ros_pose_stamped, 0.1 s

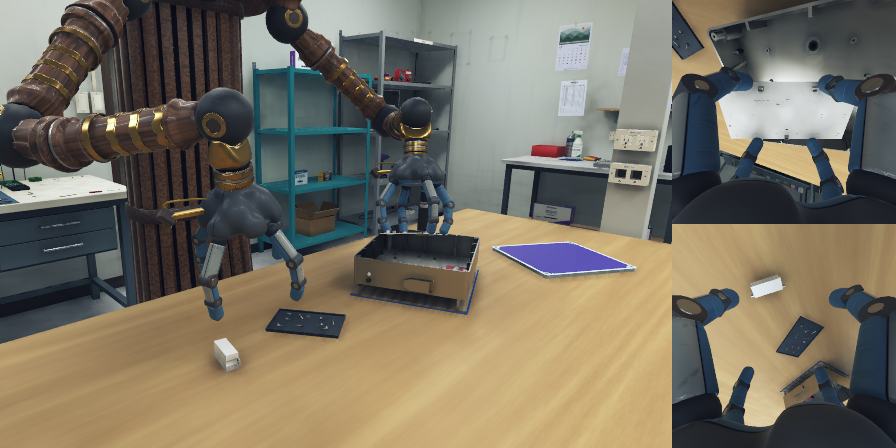R 598 -277 909, -15 22 -97, -31 92 25, 163, tips 0 -91 179, 91 0 179, 0 91 178, -91 0 179. L 605 212 914, 21 -20 -96, -83 48 -28, 125, tips 0 75 179, 73 5 179, -4 -70 179, -72 -3 179. Base. Camera 1220 -706 1198, -67 70 -25, 72 70 1
right_pose: {position: {x: 0.5983, y: -0.2772, z: 0.9089}, orientation: {x: 0.166, y: -0.977, z: -0.120, w: 0.055}}
right_gripper: {position: 0.1625}
right_thumb: {thumb_x: 0.0000, thumb_y: -0.0907, thumb_z: 0.1789}
right_index: {index_x: 0.0911, index_y: -0.0001, index_z: 0.1789}
right_middle: {middle_x: 0.0001, middle_y: 0.0914, middle_z: 0.1784}
right_ring: {ring_x: -0.0907, ring_y: 0.0002, ring_z: 0.1789}
left_pose: {position: {x: 0.6052, y: 0.2117, z: 0.9137}, orientation: {x: -0.490, y: 0.859, z: -0.141, w: 0.043}}
left_gripper: {position: 0.1247}
left_thumb: {thumb_x: 0.0000, thumb_y: 0.0746, thumb_z: 0.1787}
left_index: {index_x: 0.0732, index_y: 0.0045, index_z: 0.1788}
left_middle: {middle_x: -0.0045, middle_y: -0.0697, middle_z: 0.1790}
left_ring: {ring_x: -0.0725, ring_y: -0.0028, ring_z: 0.1793}
base: {forward: 0.0000, left: 0.0000, turn_left: 0.000}

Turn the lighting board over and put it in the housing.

right_pose: {position: {x: 0.5901, y: -0.2989, z: 0.9017}, orientation: {x: 0.227, y: -0.972, z: -0.056, w: 0.026}}
right_gripper: {position: 0.1623}
right_thumb: {thumb_x: 0.0000, thumb_y: -0.0910, thumb_z: 0.1786}
right_index: {index_x: 0.0912, index_y: 0.0001, index_z: 0.1785}
right_middle: {middle_x: 0.0002, middle_y: 0.0912, middle_z: 0.1784}
right_ring: {ring_x: -0.0904, ring_y: 0.0003, ring_z: 0.1789}
left_pose: {position: {x: 0.6036, y: 0.2293, z: 0.9004}, orientation: {x: -0.524, y: 0.848, z: -0.070, w: 0.020}}
left_gripper: {position: 0.1101}
left_thumb: {thumb_x: 0.0000, thumb_y: 0.0691, thumb_z: 0.1784}
left_index: {index_x: 0.0596, index_y: -0.0004, index_z: 0.1777}
left_middle: {middle_x: 0.0001, middle_y: -0.0581, middle_z: 0.1774}
left_ring: {ring_x: -0.0629, ring_y: -0.0002, ring_z: 0.1782}
base: {forward: 0.0000, left: -0.0001, turn_left: 0.000}
